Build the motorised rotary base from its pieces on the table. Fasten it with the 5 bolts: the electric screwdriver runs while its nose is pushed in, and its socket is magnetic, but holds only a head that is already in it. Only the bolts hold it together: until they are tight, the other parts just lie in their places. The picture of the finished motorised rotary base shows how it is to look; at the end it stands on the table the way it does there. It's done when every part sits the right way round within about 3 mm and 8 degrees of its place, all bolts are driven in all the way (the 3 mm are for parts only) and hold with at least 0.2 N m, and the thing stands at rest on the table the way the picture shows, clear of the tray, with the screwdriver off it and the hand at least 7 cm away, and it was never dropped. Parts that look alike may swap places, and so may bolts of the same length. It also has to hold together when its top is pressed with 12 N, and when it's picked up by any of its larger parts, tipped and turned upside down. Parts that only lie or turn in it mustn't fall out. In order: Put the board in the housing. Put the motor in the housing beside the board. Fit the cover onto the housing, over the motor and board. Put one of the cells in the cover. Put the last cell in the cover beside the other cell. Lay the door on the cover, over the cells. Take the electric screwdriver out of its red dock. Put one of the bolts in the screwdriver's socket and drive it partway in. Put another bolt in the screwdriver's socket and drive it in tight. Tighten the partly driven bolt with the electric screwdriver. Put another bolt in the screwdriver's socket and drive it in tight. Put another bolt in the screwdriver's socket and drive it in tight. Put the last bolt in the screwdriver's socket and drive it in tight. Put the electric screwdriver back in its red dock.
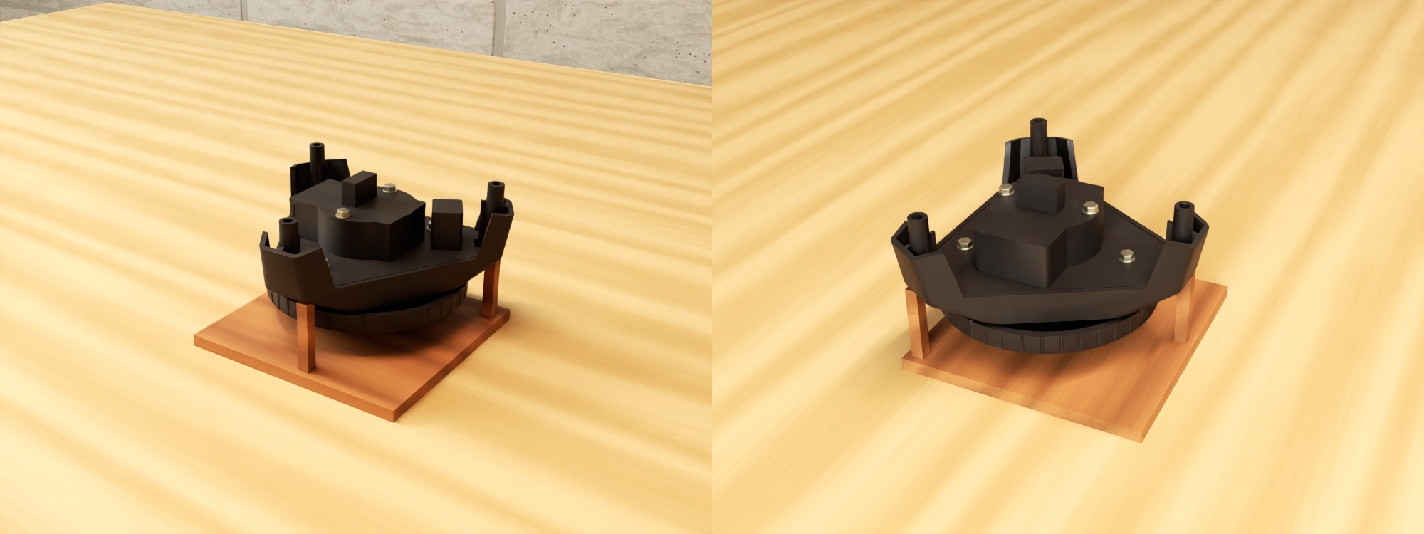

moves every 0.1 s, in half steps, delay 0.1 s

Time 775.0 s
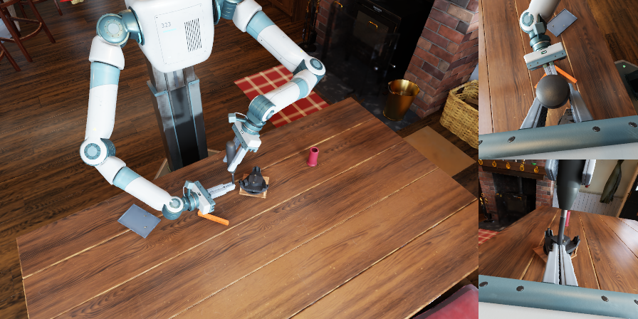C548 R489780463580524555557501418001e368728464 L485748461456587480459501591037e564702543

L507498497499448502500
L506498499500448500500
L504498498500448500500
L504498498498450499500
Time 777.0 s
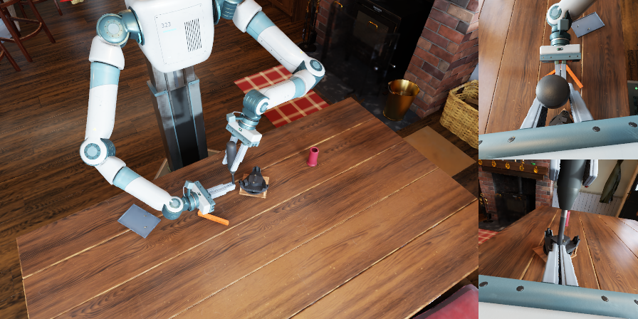C548 R489780463580524555556501417002e367728464 L486748460463587467434500575037e565704545

L498498503
hold
hold
hold
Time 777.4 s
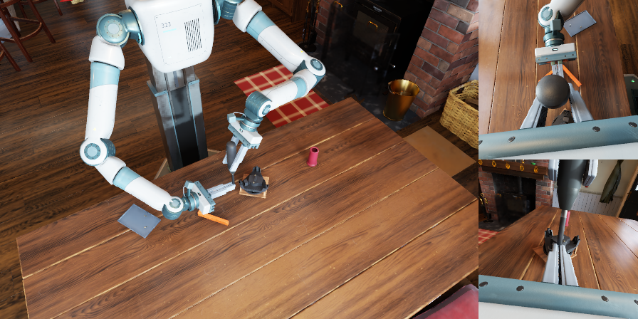C548 R489780463580524555556501417002e368728464 L486748460460587471442500581037e565703545

hold
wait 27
R500498503500500500514
R500498503500500500508
hold
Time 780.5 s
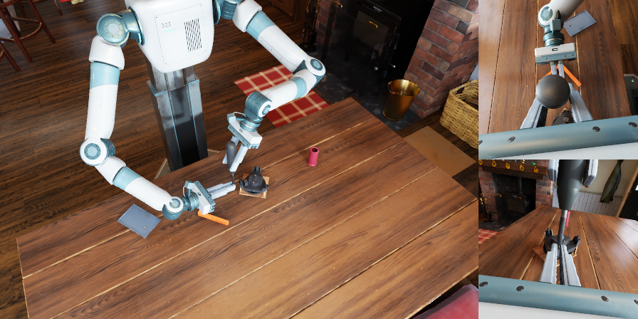C548 R489780463580524555557501418016e368728464 L485749460460587472442500582037e565703545

hold
R498498503500500500497
hold
hold
L500496503
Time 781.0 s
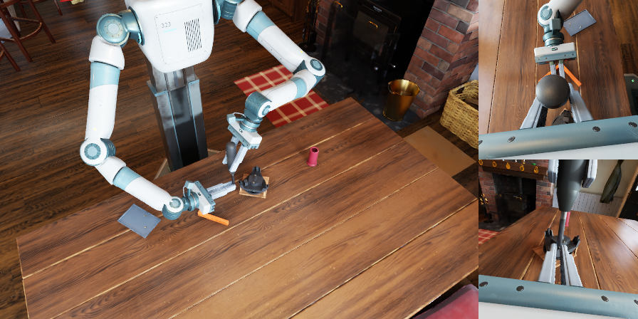C548 R489780463580524555557501418010e368728464 L485749460460587472442500582037e565704545

R500500503500500500495
R500498503500500500515 L500494503
R500498503
R500498503500500500487
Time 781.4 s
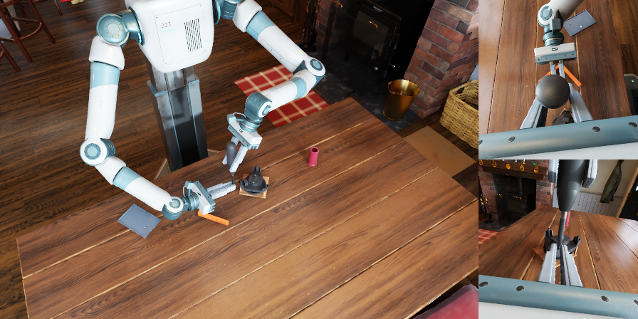C548 R489780463580524555557501418023e368728464 L485749460460587472442500582037e565704545

L501492506
L509488511
L521486522
L540490541e535488540
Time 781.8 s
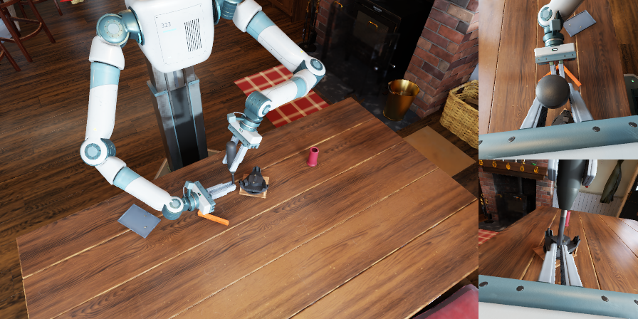C548 R489780463580523555557501418010e368728464 L486748461460587471442500582037e565703545

L557496558
L574502575
L583504584
L583510584
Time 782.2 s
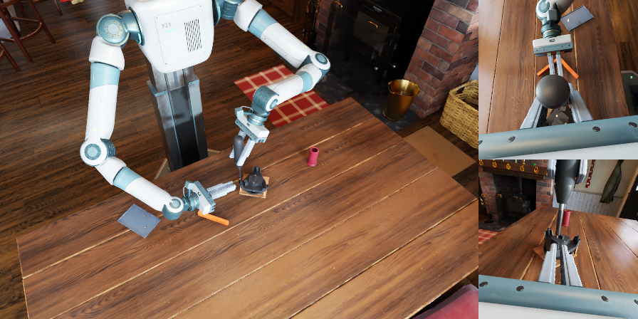C548 R489780463580523555557501418010e368728464 L494748468460587471442501581037e572702554

L577516575
L560526558
L540536541
L521542522
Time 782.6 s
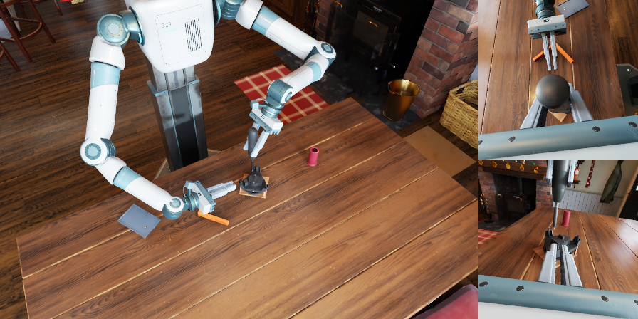C548 R489780463580524555557501418010e368728464 L506751480460587471442500582037e580701570

L509542511
L502534504
L498526503
L498518503
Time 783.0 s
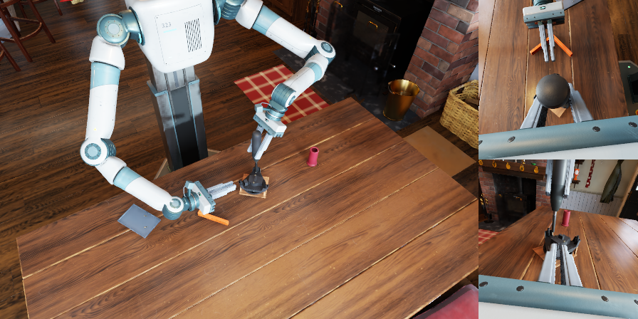C548 R489780463580524555557501418010e368728464 L509758483460587471442500582037e580703575

L498510503
hold
hold
hold
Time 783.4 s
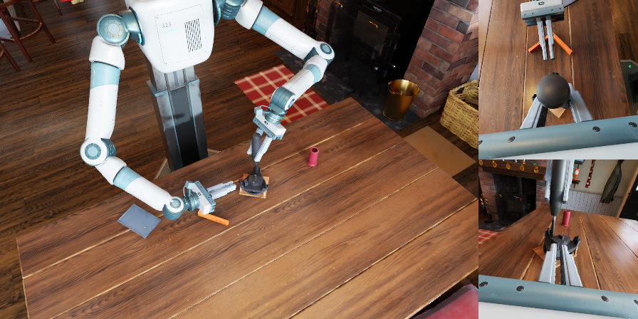C548 R489780463580524555557501418010e368728464 L509761483460587471442500582037e579705575

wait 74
L499498502
L499500502
hold
L499500502
hold
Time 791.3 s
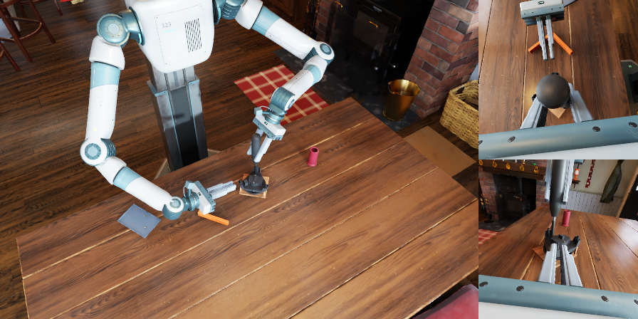C548 R489780463580524555557501418010e368728464 L509761483460587471442500582037e579705575

L500498503
L500498503
hold
L499498502
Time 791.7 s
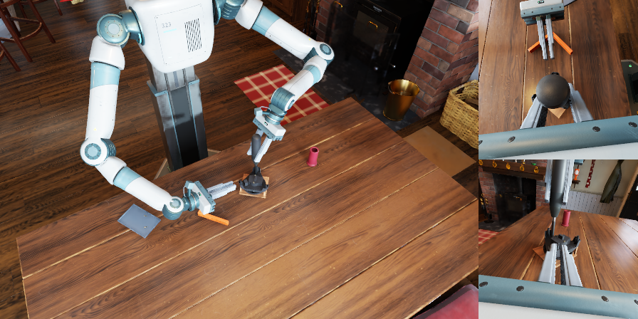C548 R489780463580524555557501418010e368728464 L509762483460587471442500582037e579705575

L499500502
hold
L498500503
L498500503
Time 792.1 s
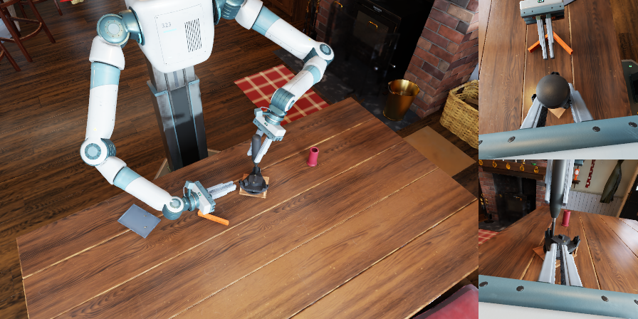C548 R489780463580524555557501418010e368728464 L509762483460587471442500582037e579705575

L499500504
L500500503
L500502503
L499502502
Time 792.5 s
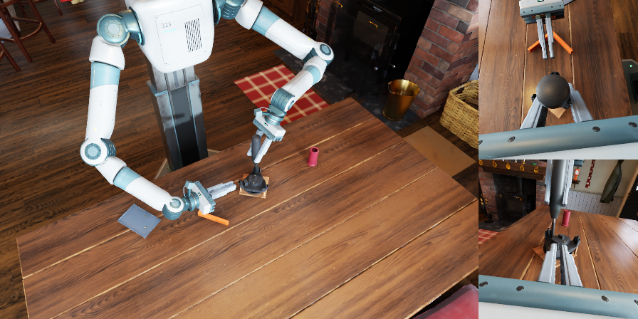C548 R489780463580524555557501418010e368728464 L509763483460587471442501582037e579706576

hold
hold
L499496502
hold
hold
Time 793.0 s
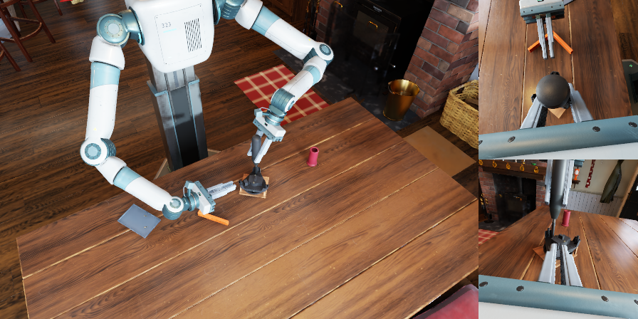C548 R489780463580524555557501418010e368728464 L509763483460587471442500582037e579706575

hold
hold
hold
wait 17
R499498502500500500490
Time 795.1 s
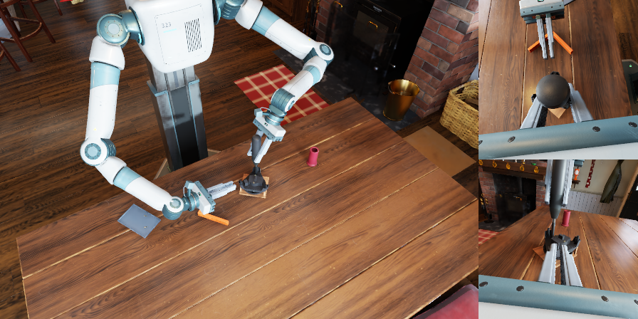C548 R489780463580524555557501418010e368728464 L509763483460587471442500582037e579706575

R502496504499500502500
R508494506498500503500
R517486510494500508500 L499500502
R528480515491500513500
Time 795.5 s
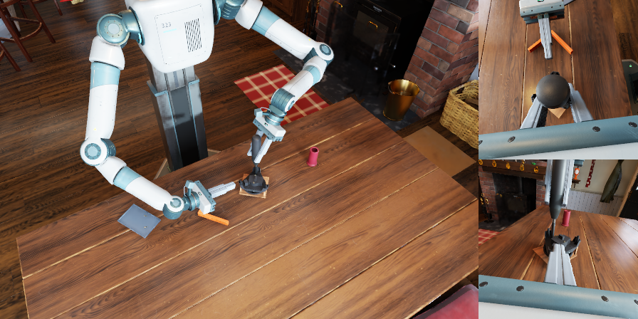C548 R489780463580524555557501418000e368728464 L509763483460587471442500582037e579706575

R539476521487500518500 L499502502
R549476525485500521500 L499504502
R553480528484500518500 L498506503
R554490531488500513500 L499506502
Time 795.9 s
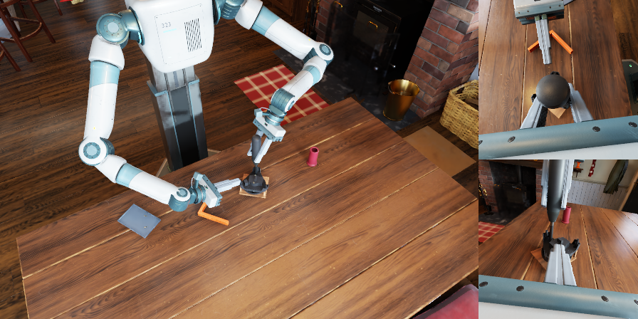C548 R495777466577534554557501418000e369723459 L509763483460587471442500582037e579706575

R553502536 L499506502
R550512536497500505500 L499506502
R550518536e550508502
R548520532
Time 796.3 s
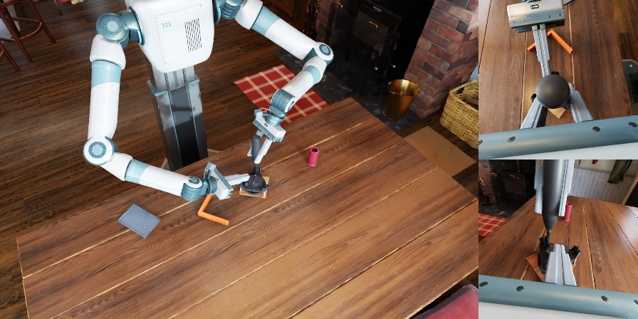C548 R504777471575542552557501418000e376720456 L509764483460587471442500582037e579706575

R543518529
R531516522
R518510516
R509508509
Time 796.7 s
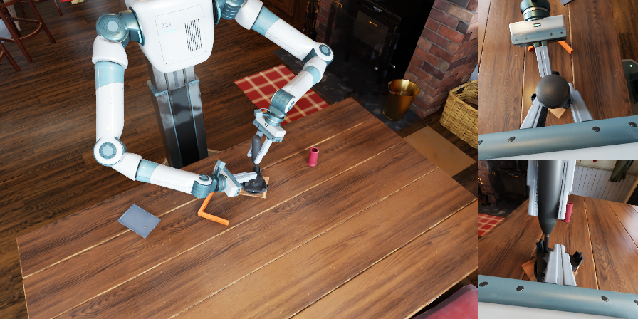C548 R511780476574542552557501418000e383722457 L509764483460587471442500582037e579706575

R502506504
hold
R499504502
L498504503
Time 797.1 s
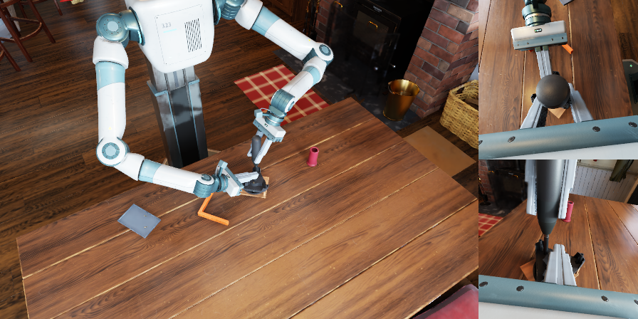C548 R513782477574542552557501418000e384723458 L509764483460587471442500582037e579706575

hold
hold
R497502500 L499504502
hold
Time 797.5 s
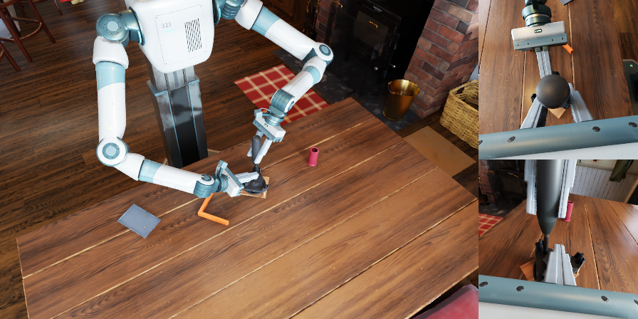C548 R513782477574542552557501418000e384723458 L509764483460587471442501582037e579706576

L499504502
R497504500
hold
R499504502
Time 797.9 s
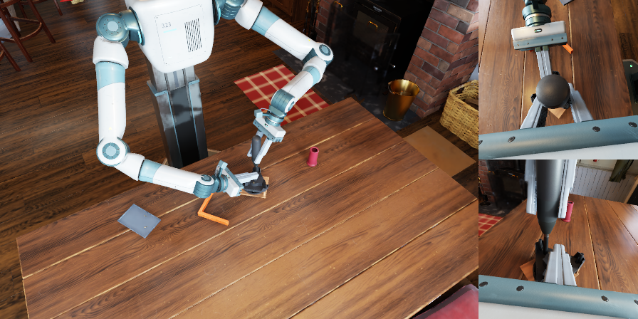C548 R513782477575542552557501418000e384723458 L509764483460587471442500582037e579706576

L499504502
hold
hold
hold
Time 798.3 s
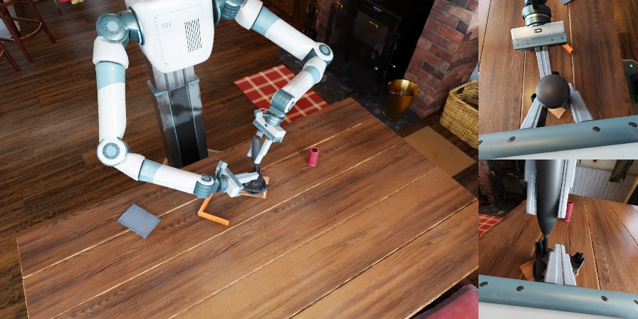C548 R513782477575542552557501418000e385724458 L509764483460587471442500582037e579706576

L499504502
hold
hold
L498504503
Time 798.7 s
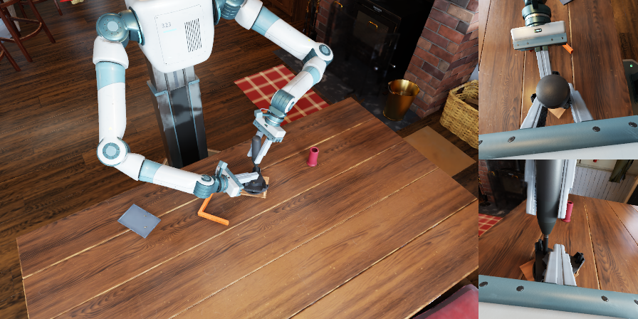C548 R513782477575542552557501418000e385724458 L509764483460587471442500582037e579706576

hold
hold
hold
L499504502
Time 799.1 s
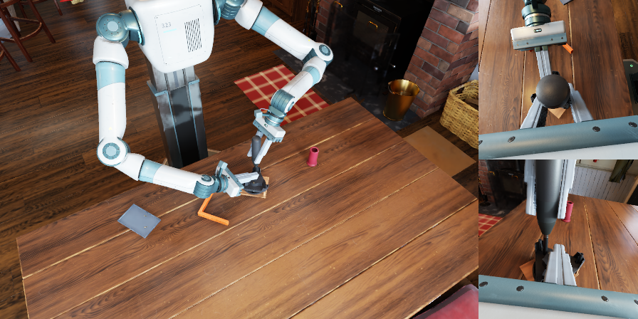C548 R513782477575542552557501418000e385724458 L509764483460587471442501581037e579707576

hold
hold
hold
L498504503
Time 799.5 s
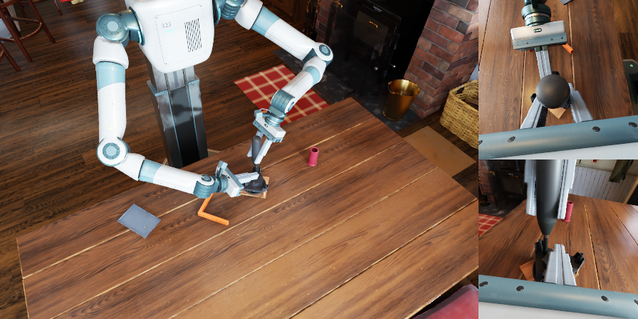C548 R513782477575542552557501418000e385724458 L509764483460587471442501581037e579707576

hold
hold
L499504502
hold
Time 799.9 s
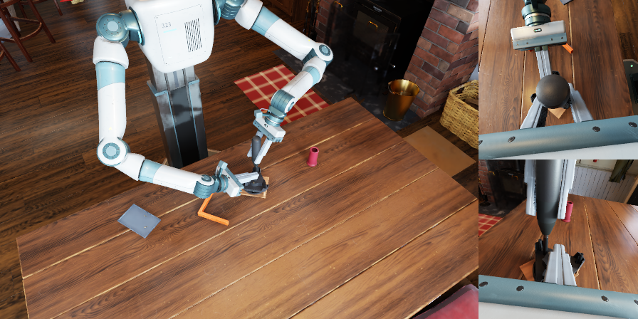C548 R513782477575542552557501418000e385724458 L509764483460587471442501581037e579707576

hold
hold
hold
hold
